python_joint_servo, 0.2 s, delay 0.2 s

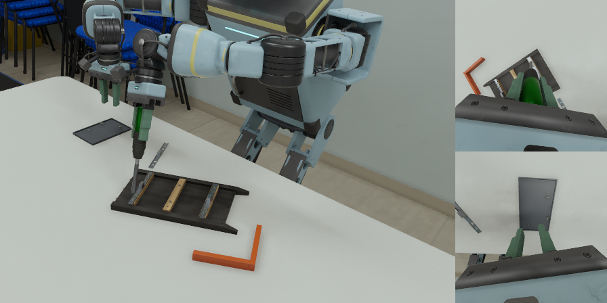R joints 118 66 -93 124 -94 86 -138, 423 -300 863, 0 0 -100, 27 -96 0, 30. L joints 126 5 -96 83 72 -92 59, 579 1 924, 38 20 -90, -27 -91 -32, 31. Torso joints 370. Base. Camera 1243 747 1461, -70 -51 -50, -62 78 8
right.servo_j([2.052, 1.149, -1.625, 2.158, -1.637, 1.500, -2.407])
right.gripper.move(0.030)
left.servo_j([2.197, 0.091, -1.676, 1.454, 1.257, -1.606, 1.022])
left.gripper.move(0.031)
torso.move(0.370)
base.move(0.000, 0.000, 0.000)

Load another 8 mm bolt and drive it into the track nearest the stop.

right.servo_j([2.063, 1.151, -1.618, 2.162, -1.628, 1.510, -2.405])
right.gripper.move(0.029)
left.servo_j([2.205, 0.099, -1.535, 1.336, 1.543, -1.655, 0.893])
left.gripper.move(0.000)
torso.move(0.365)
